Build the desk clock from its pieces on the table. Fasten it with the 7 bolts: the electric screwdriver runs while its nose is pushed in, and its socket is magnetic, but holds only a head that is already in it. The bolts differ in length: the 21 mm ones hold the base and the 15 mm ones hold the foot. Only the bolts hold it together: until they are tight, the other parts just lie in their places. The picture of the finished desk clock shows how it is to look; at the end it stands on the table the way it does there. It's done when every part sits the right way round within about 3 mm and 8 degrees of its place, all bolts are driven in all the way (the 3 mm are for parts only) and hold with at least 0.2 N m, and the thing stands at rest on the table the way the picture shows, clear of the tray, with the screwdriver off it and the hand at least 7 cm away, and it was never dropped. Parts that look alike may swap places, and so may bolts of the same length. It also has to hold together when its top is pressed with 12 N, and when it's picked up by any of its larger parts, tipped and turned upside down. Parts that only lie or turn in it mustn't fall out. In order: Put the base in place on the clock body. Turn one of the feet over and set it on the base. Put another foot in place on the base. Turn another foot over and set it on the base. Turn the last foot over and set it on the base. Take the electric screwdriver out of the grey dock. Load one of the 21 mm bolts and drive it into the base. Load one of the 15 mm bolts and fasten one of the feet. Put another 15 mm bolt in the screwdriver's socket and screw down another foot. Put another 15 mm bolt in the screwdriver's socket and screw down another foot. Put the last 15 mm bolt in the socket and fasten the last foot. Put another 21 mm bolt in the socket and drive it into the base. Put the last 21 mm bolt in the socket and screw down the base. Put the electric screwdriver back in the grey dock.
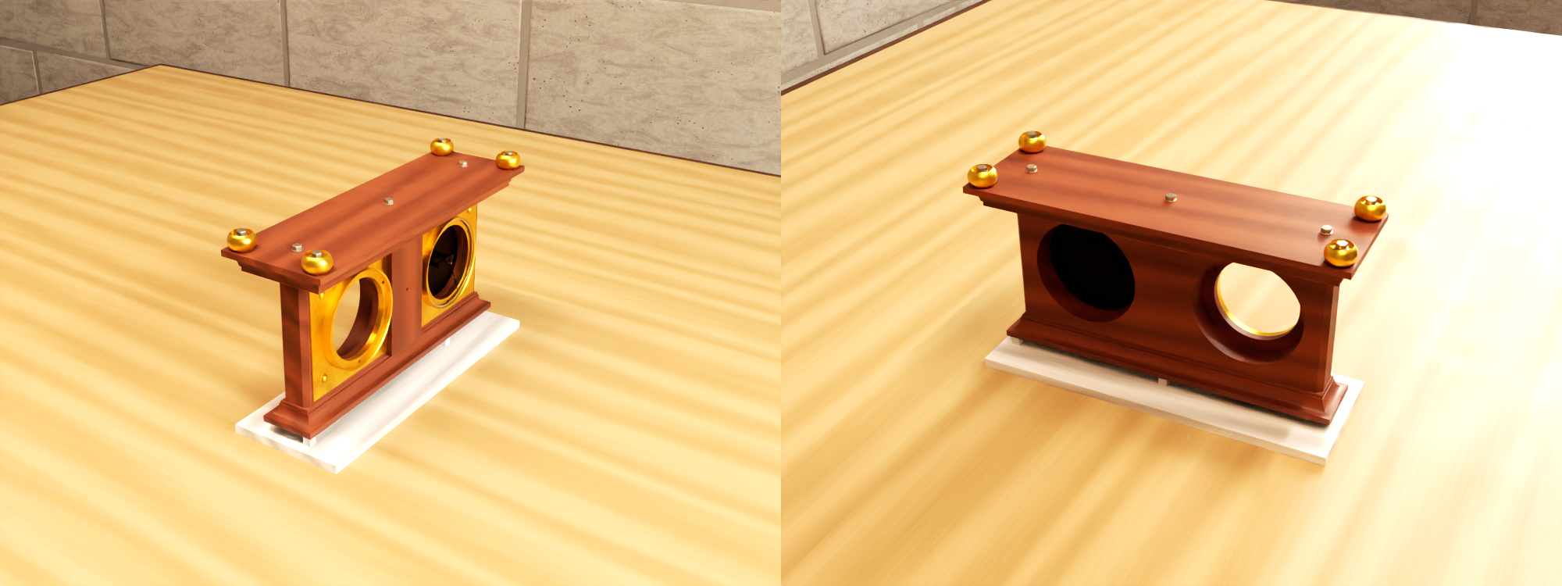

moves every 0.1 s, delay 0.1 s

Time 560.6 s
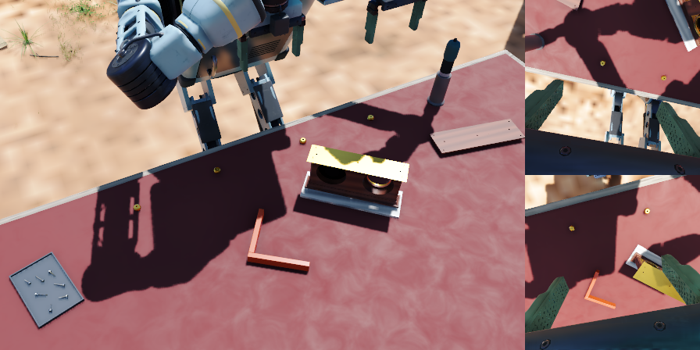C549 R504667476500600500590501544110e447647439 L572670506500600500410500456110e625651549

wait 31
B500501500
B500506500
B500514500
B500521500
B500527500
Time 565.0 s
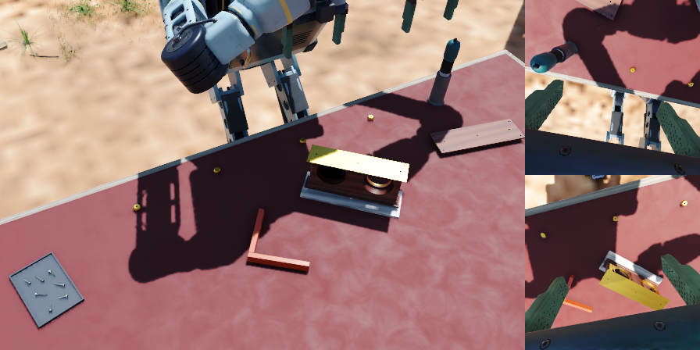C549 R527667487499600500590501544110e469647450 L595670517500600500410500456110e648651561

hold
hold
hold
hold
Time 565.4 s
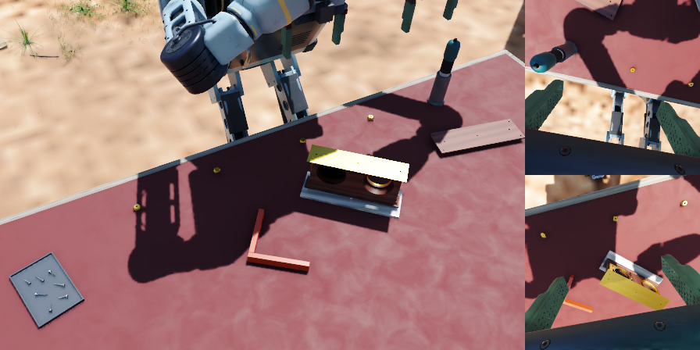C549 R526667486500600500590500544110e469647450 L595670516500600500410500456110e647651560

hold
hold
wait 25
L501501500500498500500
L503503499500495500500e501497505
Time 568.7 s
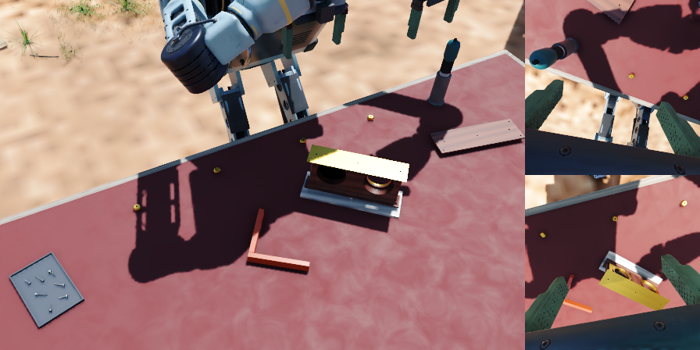C549 R526667487500600500590501544110e469647450 L598674515500600500420500440109e648648565

L520520492500471500500
L521523491499470500500
L522526491500470500500
L522524490500471500500
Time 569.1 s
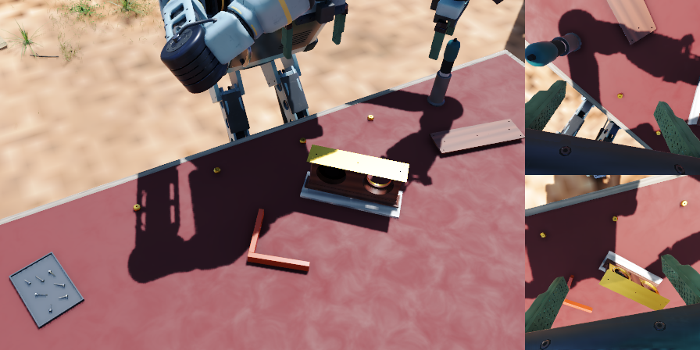C549 R526667487500600500590501544110e469647450 L606683512500600500454500411104e650649571

L522525490500473500500
L523527490500473499500
L524529489499475499500
L525531488499477500500e502509505
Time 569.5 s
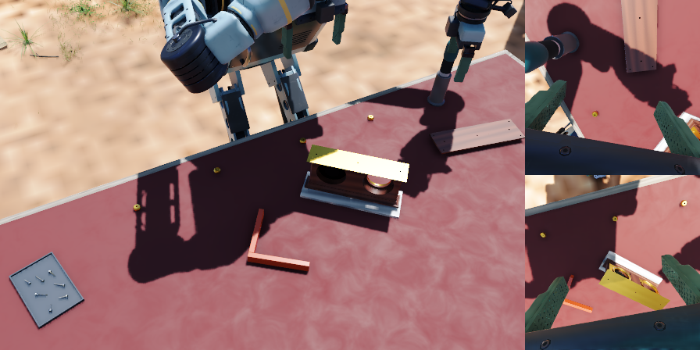C549 R526667487500600500590500544110e469647450 L616695507500600500494500400104e651654574

L528533488500480500500
L529535487500484500500
L529537487499489500500
L529541488
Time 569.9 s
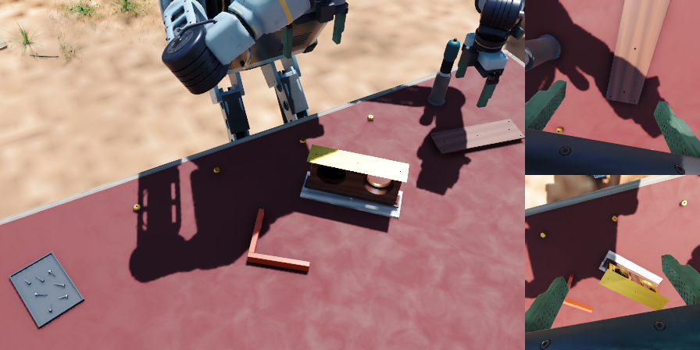C549 R526667487500600500590500544110e469647450 L629710502500600500522500403104e652659575

L526542488500499499500
L520539490
L514535494
L506529498
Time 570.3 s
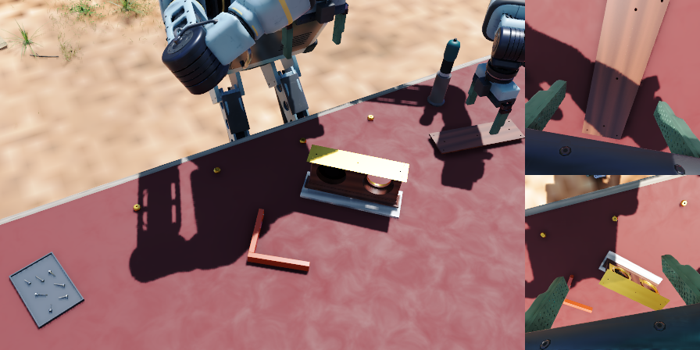C549 R526667487500600500590501544110e469647450 L639727497500600501525501403104e651666573

L502522499
L501514499
L500508500
hold
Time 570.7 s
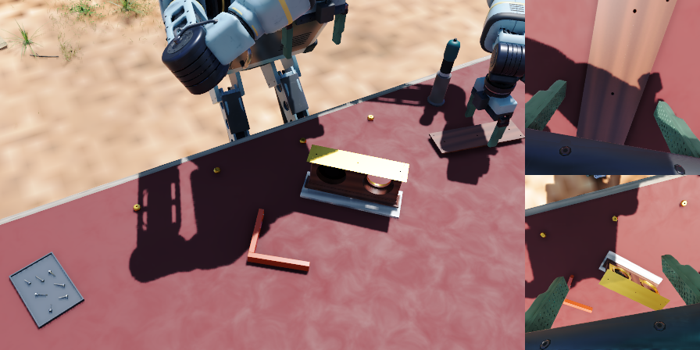C549 R526667487500600500590501544110e469647450 L641736497500600500525500403104e651670572

hold
hold
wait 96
L500502499
L500504499
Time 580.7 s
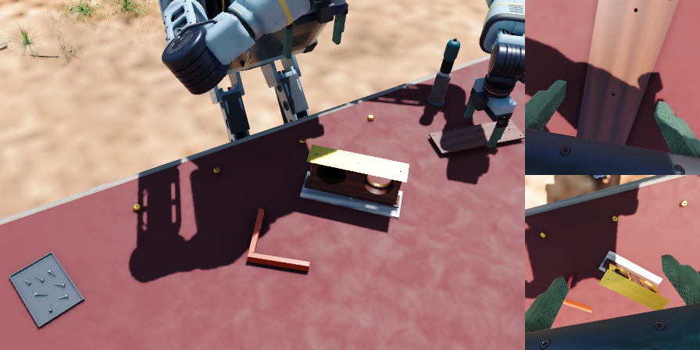C549 R526667487500600500590501544110e469647450 L640736497500600500525500403104e651670572

L499505499
L499505499
L500505500
L500505500
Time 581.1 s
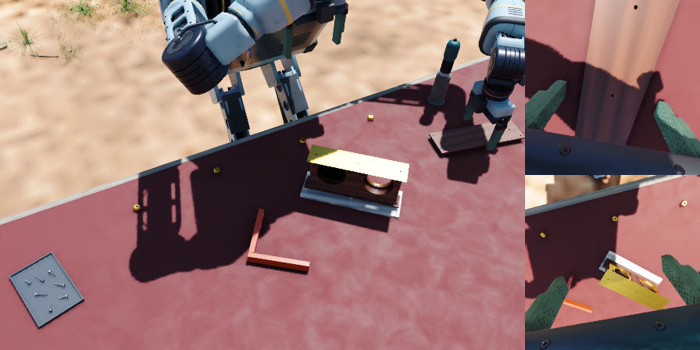C549 R526667487500600500590501544110e469647450 L640738496500600500525500403104e651671572

L500505500
L500505500
L500505500
L500505500
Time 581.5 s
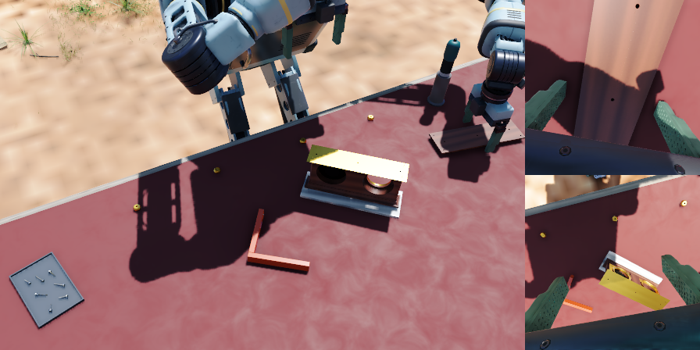C549 R526667487500600500590501544110e469647450 L640740497500600500525500403104e651672572

L500504500
L500504500
hold
hold
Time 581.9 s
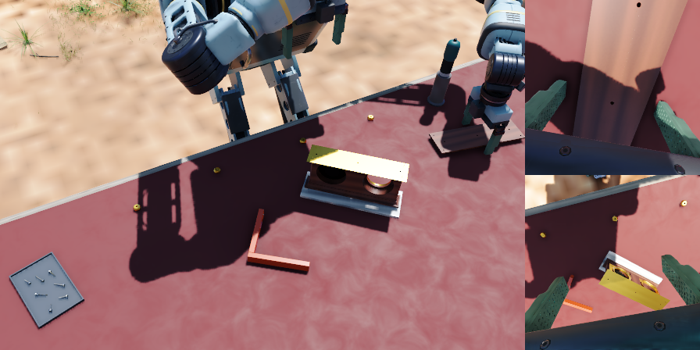C549 R526667487500600500590501544110e469647450 L640742497500600500525500403104e651672571

L500500500500500500460
L500500500500500500460
L500500500500500500460
L500500500500500500460
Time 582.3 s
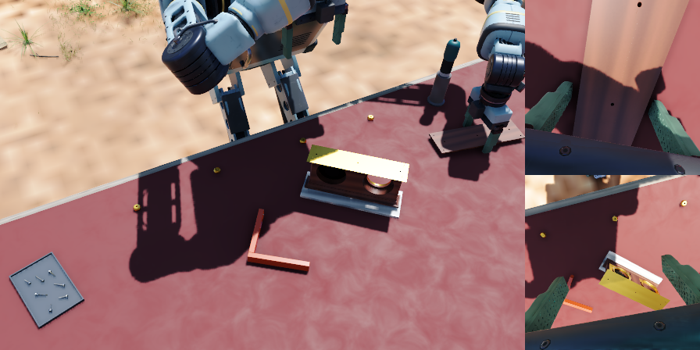C549 R526667487500600500590501544110e469647450 L640743497500600500525500403083e651673571

L500500500500500500490
L500500500500500500490
L500500500500500500490
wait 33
R498501499501501500500e495499499 L500497500
R495503497503502500460e487499499 L500492500e501496501
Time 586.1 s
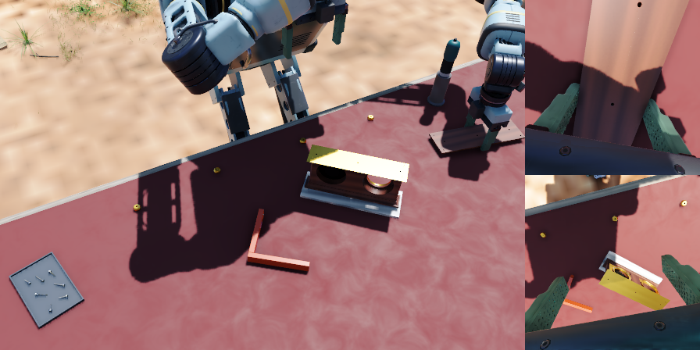C549 R526667487500600500590500544110e469647450 L640743497500600500525500403073e651673571

R489507494505503500460e475499498 L498482499499501500500
R482511490508505500460e463500498 L495473500500502500500e502493502
R475512487511507499460e450498499 L487464494500505500500
R469518482514509500464e441502502 L473468488500510500500e497486485
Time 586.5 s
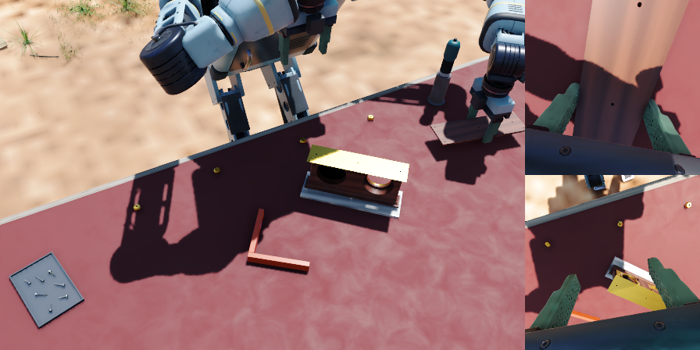C549 R521670483500600509592496538073e459647449 L639733496500600499522499403073e651671572

R464523479515510501500 L463477485501514500500
R464521479514509501500e450524507 L459479484501515500500
R464519480513508501500 L456477482499514500500
R463522479513508502500 L453483484500513500500
